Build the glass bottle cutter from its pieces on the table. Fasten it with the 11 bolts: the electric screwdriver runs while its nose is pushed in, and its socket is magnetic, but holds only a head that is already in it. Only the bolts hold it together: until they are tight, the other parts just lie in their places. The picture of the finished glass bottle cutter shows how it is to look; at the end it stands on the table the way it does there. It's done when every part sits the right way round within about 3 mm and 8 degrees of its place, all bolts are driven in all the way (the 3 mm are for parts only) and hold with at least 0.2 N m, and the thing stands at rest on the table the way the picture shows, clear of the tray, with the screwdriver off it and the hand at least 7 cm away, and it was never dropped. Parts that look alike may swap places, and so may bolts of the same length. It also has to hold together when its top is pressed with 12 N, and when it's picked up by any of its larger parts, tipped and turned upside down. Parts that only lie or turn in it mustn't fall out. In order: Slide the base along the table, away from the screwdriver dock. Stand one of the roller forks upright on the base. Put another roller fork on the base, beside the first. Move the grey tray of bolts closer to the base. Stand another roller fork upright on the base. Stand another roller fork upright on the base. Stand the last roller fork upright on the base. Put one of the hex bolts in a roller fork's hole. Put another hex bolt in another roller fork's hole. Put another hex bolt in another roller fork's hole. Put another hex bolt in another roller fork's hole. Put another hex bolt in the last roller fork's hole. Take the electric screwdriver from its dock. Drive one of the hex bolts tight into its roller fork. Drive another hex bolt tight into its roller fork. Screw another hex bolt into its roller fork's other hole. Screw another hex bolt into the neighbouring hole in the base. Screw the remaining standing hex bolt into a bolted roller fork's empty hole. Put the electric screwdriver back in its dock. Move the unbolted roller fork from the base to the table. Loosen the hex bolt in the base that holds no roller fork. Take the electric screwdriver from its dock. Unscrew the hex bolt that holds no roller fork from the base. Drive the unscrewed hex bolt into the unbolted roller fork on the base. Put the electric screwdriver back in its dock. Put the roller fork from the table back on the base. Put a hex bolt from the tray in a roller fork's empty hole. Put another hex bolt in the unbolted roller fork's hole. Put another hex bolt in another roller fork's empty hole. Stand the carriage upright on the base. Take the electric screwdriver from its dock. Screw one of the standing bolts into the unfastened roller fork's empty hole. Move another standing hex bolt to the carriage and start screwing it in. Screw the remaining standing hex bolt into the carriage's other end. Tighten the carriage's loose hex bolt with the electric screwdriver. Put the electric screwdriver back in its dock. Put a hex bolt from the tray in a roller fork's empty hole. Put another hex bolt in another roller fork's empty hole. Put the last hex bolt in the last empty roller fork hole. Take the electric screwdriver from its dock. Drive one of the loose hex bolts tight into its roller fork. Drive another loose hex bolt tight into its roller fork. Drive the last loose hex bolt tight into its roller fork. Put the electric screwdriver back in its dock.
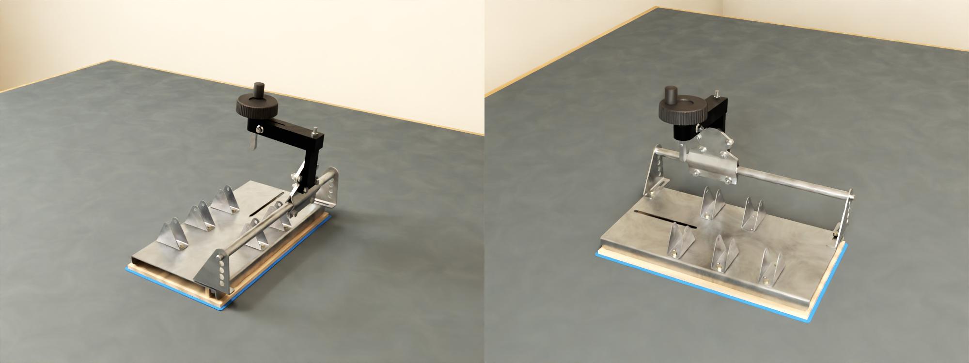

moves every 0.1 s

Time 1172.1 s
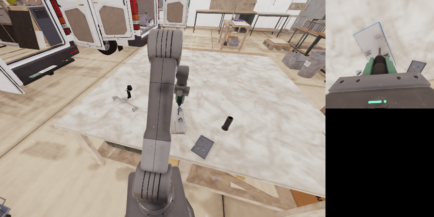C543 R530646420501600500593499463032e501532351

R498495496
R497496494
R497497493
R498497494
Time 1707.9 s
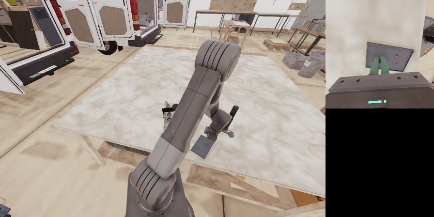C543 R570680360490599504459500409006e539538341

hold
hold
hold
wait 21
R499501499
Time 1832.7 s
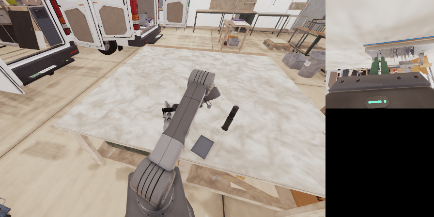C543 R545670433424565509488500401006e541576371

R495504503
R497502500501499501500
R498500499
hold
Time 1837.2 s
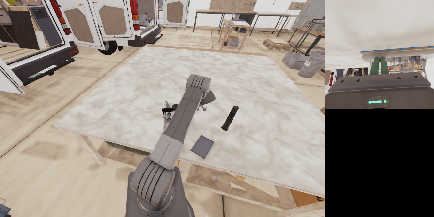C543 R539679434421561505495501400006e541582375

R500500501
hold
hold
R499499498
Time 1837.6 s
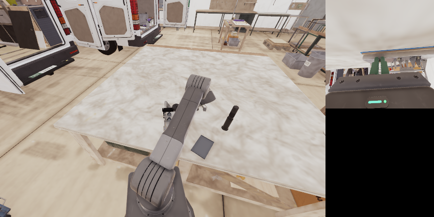C543 R539680434421562505495500400006e541583375

R499499497
R499500498
R499500499
hold
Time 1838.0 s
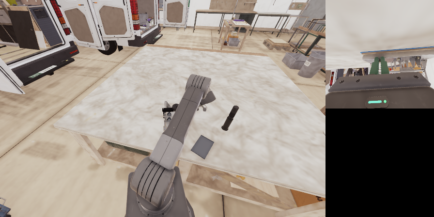C543 R539680434421562505494501400006e541583375

hold
hold
hold
hold
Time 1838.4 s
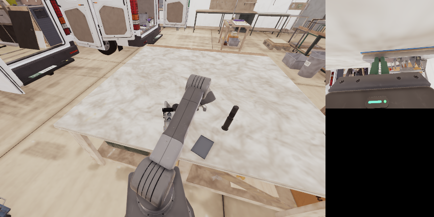C543 R539680434421562505495501400006e541583375

hold
hold
hold
hold
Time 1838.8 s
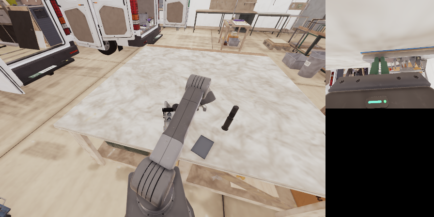C543 R539680434421562505495501400006e541583375

hold
hold
hold
R499499499500500500504
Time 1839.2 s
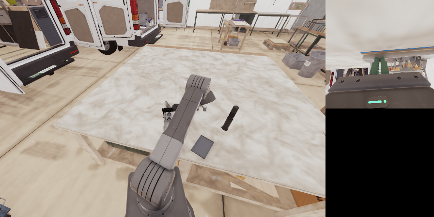C543 R539680434421562505495501400006e541583375

hold
hold
hold
R500498499
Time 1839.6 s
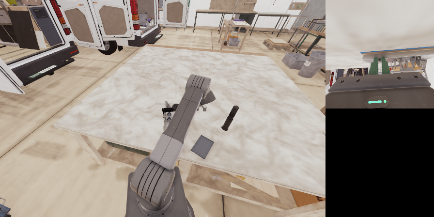C543 R539680434421562505494500400010e541583375

R503494499
R506490499
R506489499
R505491498
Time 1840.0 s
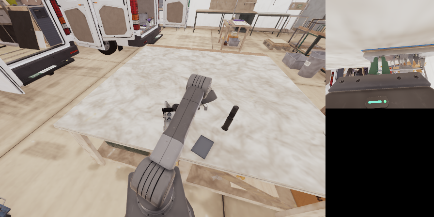C543 R541677434421562505495500400010e541582374

R503494498
hold
hold
hold
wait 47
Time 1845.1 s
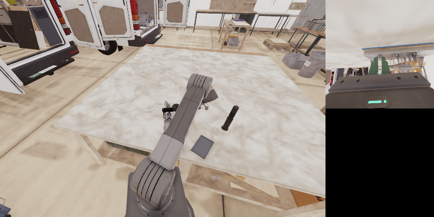C543 R542675434421562505495500400010e542581373

R500496499
R501492498500502499540
R507485496499506496540
R514476494499511493540
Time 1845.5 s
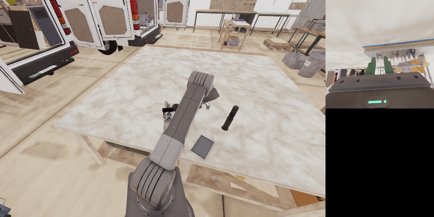C543 R545671433424564509488500401033e541577371

R520468491498516491531
R525463488497521488500
R529460486496524486500
R531458485494525486500
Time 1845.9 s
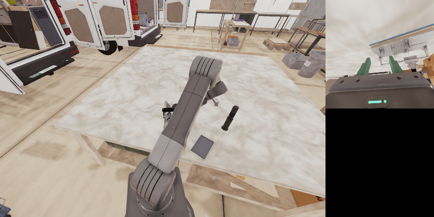C543 R556656428442577527458500409054e539556359

R534460483493525487500
R538464479492525488500
R540468477490525489500
R542470478489525489500
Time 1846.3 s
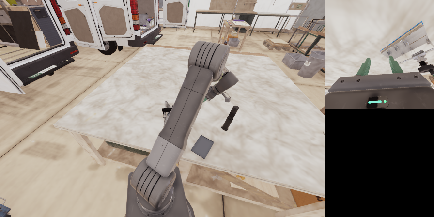C543 R573641420468589533427499431054e534540347

R543471477489524490500
R542470475488524491500
R543473473487525492500
R543478471486525494500
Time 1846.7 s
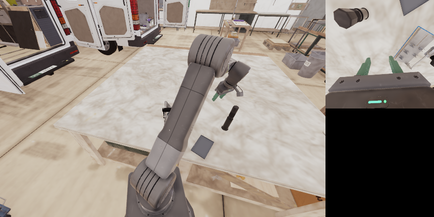C543 R591629409490597524407500462054e532534340

R544485470485525495500
R546490470485525496500
R543496472486522498500
R536501475489518499500
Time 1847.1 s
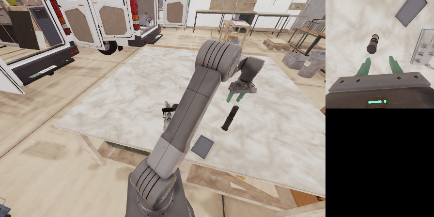C543 R610626397499600506400499496054e539538340

R524504482492513499500
R512503489495507499500
R504502495
hold
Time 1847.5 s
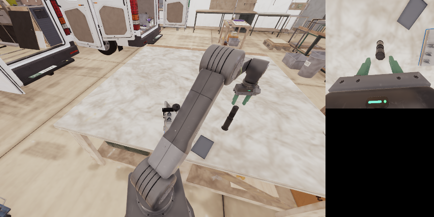C543 R615627393500600500400500505054e543541341

R499500499500500500500
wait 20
R499500499
R498503499
R497509499500499500500
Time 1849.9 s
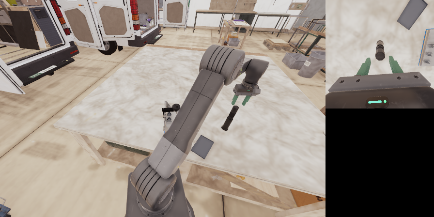C543 R615628393500600500400500505054e543542341

R498515498
R498521498
R498525498
R499527499
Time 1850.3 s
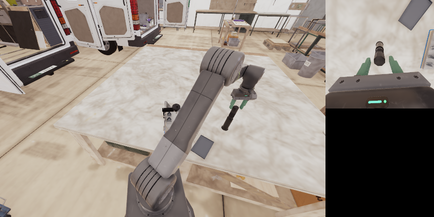C543 R614635393500600500400500504054e544544343

R500529499
R499528499
R498526499
R498521499
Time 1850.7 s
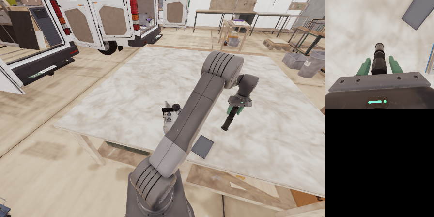C543 R614649393500600499400500504054e546548345

R499514500
R499508500
R499504499
R499502499
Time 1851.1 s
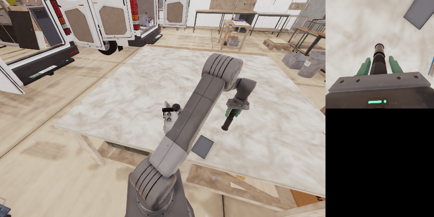C543 R614654393500600500400500504054e547550347

R499500499
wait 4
R499500499500499500460
R499500499500499500460
R499500499500500500460
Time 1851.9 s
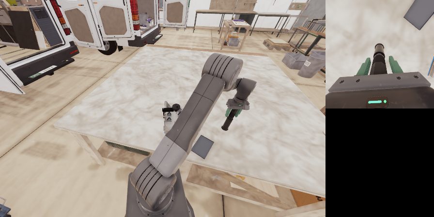C543 R614654393500600500400500503054e548550347

hold
hold
R499500499500500500461
hold
hold
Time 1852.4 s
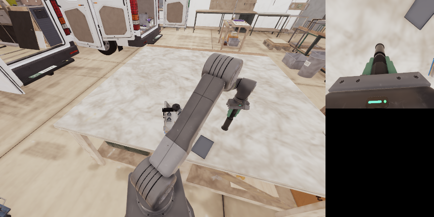C543 R614654393501600500400501503033e547550347

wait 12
R497498499
R497494499
R498484499
R498473500
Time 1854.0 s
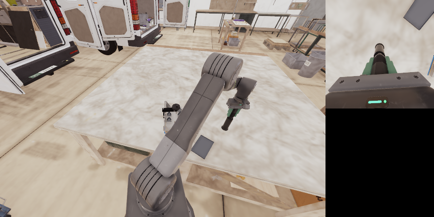C543 R614651393500600499400500503033e546549346

R499465500
R499462500
R499460500
R499459499
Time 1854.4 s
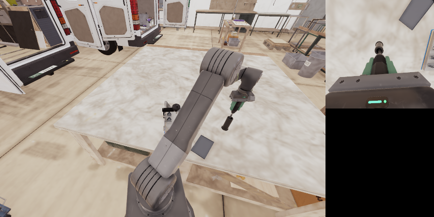C543 R614636393500600499400500503033e544544343

R499461498
R498466498
R498474499
R499482499
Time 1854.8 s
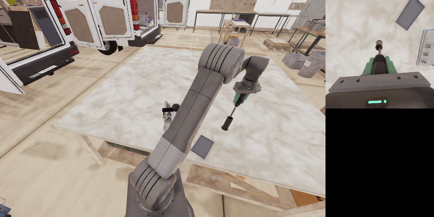C543 R613623393500600500400500503033e541540340

R500490499
R500495499
hold
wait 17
R498497498
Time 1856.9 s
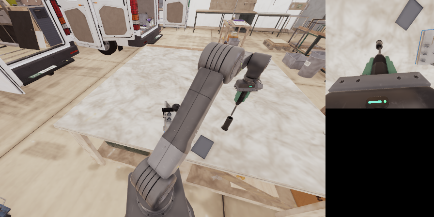C543 R614620393500600499400500503033e541540340

R496495498500499500500
R491493500500495500500
R483492503500491500500
R473493504501486500500
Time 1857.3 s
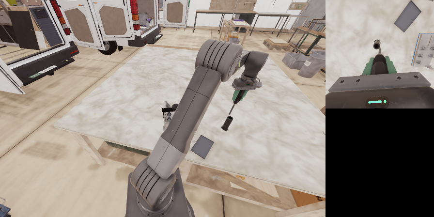C543 R608618394500600499400500494033e538538339

R464495505501481500500
R459499505500479500500
R458501505500478500500
R457503504500478500500
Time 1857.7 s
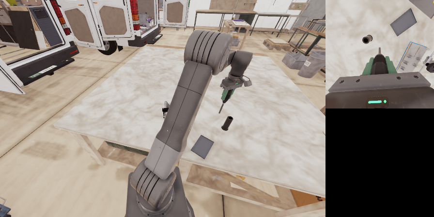C543 R594619397500600500406500467033e529531337

R456505504500478500500
R457508504500477500500
R459509503500477500500
R461510504500477500500
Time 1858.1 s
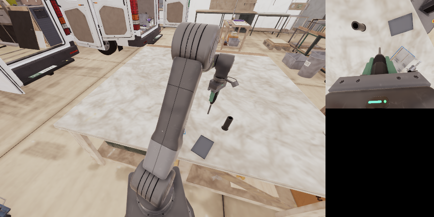C543 R574623399501600500425500434033e520527335

R461512506500478501500
R460513507500478501500
R460513506501477500500
R460513506501477500500
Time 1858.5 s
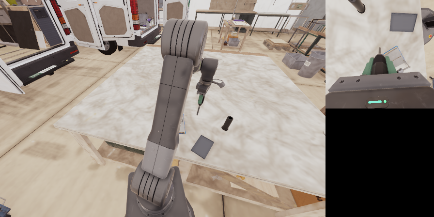C543 R560629402500600500447500415033e513525336

R461514506500478500500
R463515505500478500500
R464516504500478501500
R468515502500480501500
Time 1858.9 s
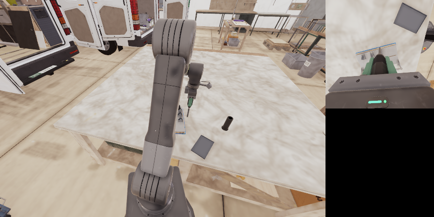C543 R542637405500600500481500402033e507525338

R474514501500484500500
R482511500501490500500
R490507500501495500500
R496503500500498500500
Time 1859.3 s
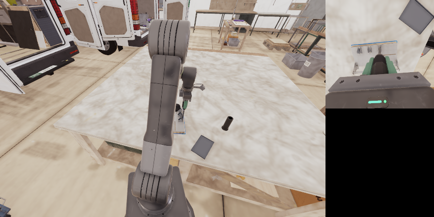C543 R536642406500600500495500400033e504526340

hold
hold
hold
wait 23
R499500499
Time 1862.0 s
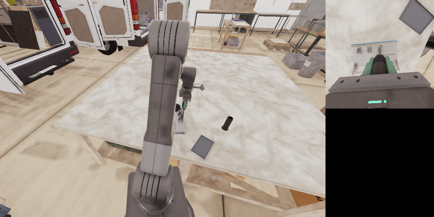C543 R536642406500600500495500400033e504526340

R500502499
R501506499
R502509499
R502509500
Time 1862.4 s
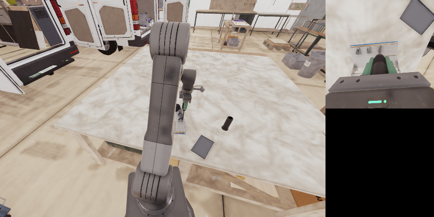C543 R536646406500600500495500400033e504527342

R501507500
R500504499
R500502498
hold
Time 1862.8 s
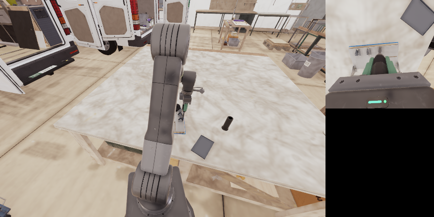C543 R537648406500600500495500400033e505528344

R500500499
R501500499
R501500499
R505501498502500504500
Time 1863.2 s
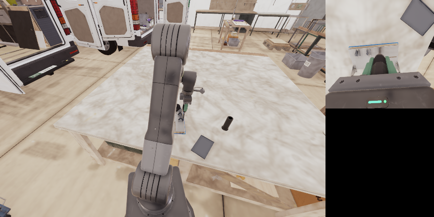C543 R537648406500600499495499400033e505528344

R511501496503500510500
R516502495504500515500
R517503495504500517500
R517505495504500517500
